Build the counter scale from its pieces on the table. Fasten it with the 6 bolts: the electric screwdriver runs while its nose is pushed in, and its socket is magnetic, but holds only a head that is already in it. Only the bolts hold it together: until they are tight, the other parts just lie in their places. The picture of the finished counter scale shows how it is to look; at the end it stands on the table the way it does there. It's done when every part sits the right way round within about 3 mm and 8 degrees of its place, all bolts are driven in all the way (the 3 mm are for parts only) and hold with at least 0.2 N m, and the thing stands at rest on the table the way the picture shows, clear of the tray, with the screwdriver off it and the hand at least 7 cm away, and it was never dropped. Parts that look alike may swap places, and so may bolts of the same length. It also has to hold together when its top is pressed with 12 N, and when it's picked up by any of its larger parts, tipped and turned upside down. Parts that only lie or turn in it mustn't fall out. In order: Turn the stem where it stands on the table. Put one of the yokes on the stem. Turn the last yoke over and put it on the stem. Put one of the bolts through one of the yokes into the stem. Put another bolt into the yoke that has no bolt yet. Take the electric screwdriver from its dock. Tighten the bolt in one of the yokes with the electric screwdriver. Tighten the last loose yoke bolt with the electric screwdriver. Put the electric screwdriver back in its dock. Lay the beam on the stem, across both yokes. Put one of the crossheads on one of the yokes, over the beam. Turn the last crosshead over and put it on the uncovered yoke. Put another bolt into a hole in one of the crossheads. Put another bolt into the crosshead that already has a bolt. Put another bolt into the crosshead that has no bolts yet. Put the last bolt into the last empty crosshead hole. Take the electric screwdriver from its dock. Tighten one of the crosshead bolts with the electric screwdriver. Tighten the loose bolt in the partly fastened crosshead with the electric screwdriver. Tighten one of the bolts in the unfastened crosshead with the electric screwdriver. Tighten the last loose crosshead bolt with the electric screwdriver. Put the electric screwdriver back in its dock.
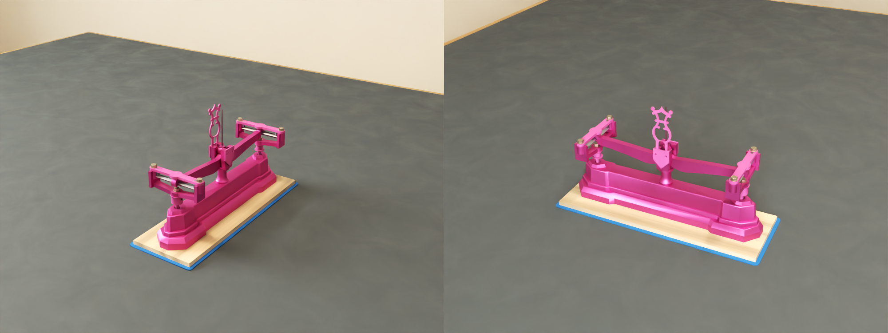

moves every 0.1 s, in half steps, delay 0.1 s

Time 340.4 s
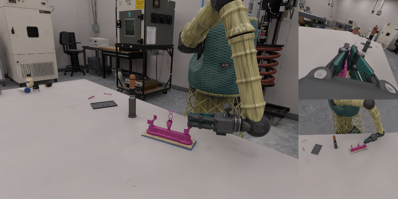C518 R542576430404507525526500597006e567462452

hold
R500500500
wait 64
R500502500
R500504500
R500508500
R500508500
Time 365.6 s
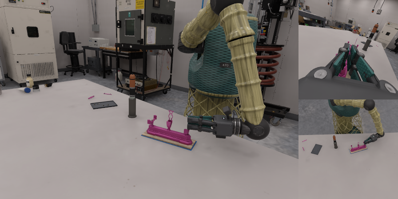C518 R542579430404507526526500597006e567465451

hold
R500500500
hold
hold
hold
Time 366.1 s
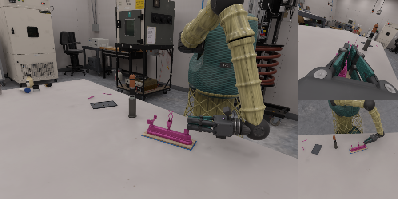C518 R542579430404507526526500597006e567465451

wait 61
R498500500
hold
hold
R499500502
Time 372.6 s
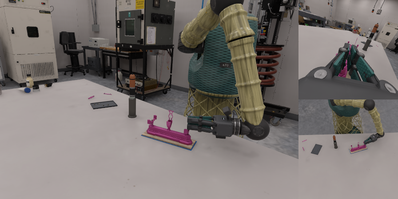C518 R542579430404507526526500597006e567465451

hold
R498502500
R500504500
hold
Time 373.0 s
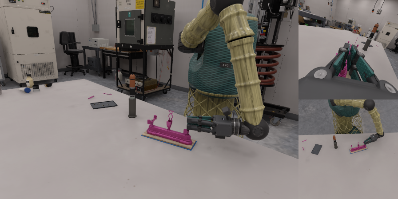C518 R542580430404507526526500597006e567465451

R500502500
R500502500
R500504500
R502504500
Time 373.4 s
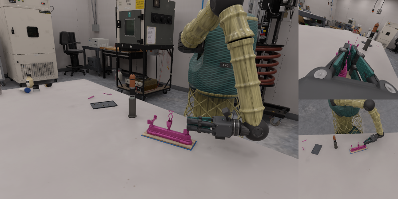C518 R542581430404507526526500597006e567466451

hold
R500502502
hold
R500500500
hold
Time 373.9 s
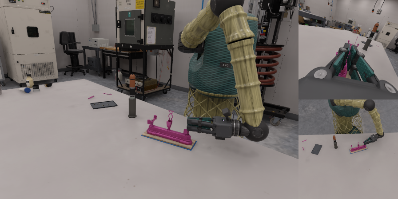C518 R542581430404507526526500597006e567466451

hold
hold
hold
hold
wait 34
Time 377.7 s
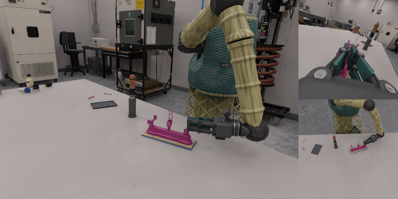C518 R542581430404507526526500597006e567466451

hold
hold
hold
hold
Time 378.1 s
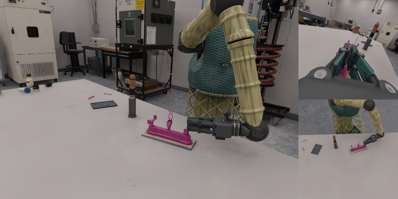C518 R542581430404507526526500597006e567466451

hold
hold
hold
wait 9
R500500500500500500514
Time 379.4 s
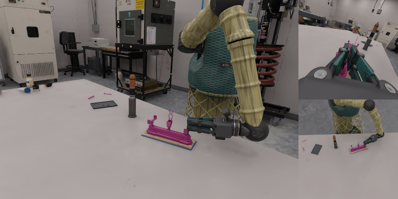C518 R542581430404507526526500597006e567466451

R500500500500500500508
hold
hold
hold
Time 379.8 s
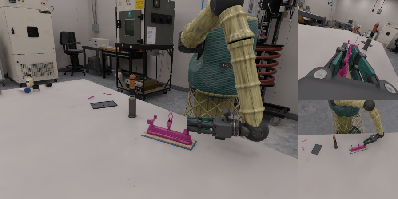C518 R542581430404507526526500597014e567466451

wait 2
R502498500
hold
R506494499
R512492497
R516490496
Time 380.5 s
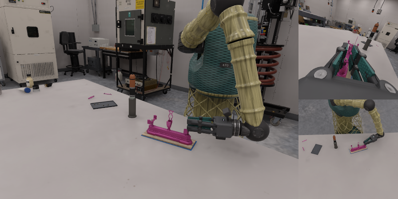C518 R543580430404507526526500597014e567466451

R518488498
R514490499
R510492498
R506496499
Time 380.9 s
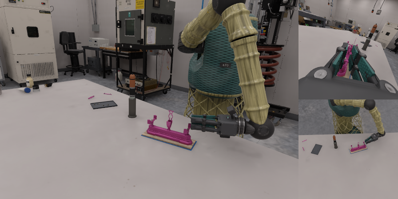C518 R546578429404507526526500597014e569464452

hold
R500500500
hold
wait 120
R504496499
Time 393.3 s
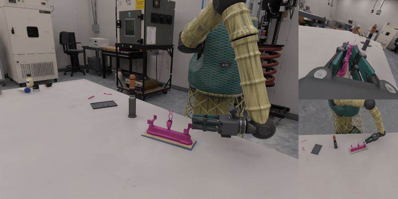C518 R547578429404507526526500597014e569464452

R503492497498496500500
R493480498494488500500
R477466498489480499500
R453456495484470494500
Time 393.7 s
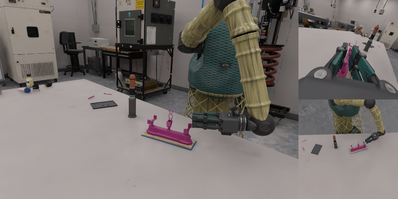C518 R545573428402508517518504598014e570458454

R434452492481462490500
R420454493480454486500
R413460497481450482508
R412464502484448479500
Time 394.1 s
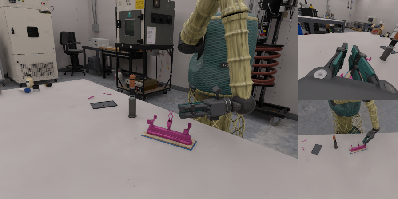C518 R528564426403518482486519597015e562438463

R411466506492446477515
R410468512502446475500
R410466521510448475507
R413466532518452475500
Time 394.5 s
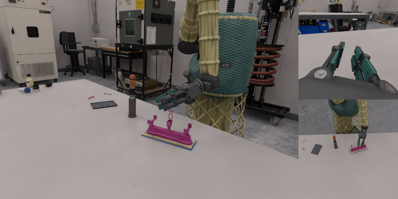C518 R508556428422534447453525585039e541419479

R418466541526456473506
R424464552532462473500
R432464558536468472503
R441464567540476471500e430430672
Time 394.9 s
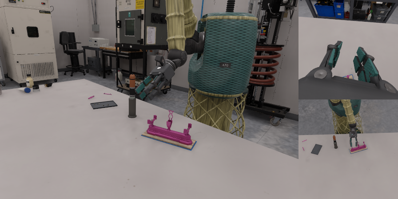C518 R491549439449561439434518573050e513400512

R446462571540480471500e464440658
R455466573538484470500e522446610
R464472571536490472500e581452550
R472472569535492475500
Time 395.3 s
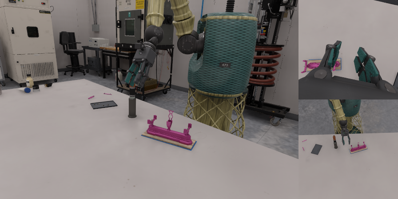C518 R481543456473585455428513568050e514389538

R475472572533494475500
R477472582533498477500
R481476589534500479500
R486482592532500481500
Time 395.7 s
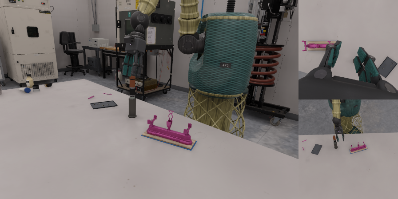C518 R476537474491597476427510568050e541385529

R491488593531502486500
R495494586529504491500
R500500566523504494500
R501504543517502496500
